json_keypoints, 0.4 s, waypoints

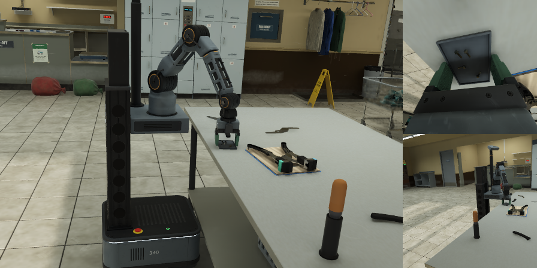R 301 -346 16, 0 0 -100, 99 -16 0, 78. Base. Camera -239 -1968 567, 24 93 -29, 97 -24 5
{"arm": {"points": [301.0, -345.5, 136.5, 253.2, -337.9, 16.3, 349.6, -354.0, 16.7]}, "base": [0.0, 0.0, 0.000]}

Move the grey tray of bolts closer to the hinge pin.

{"arm": {"points": [301.0, -345.7, 136.0, 247.2, -337.2, 15.8, 355.5, -355.3, 16.2]}}
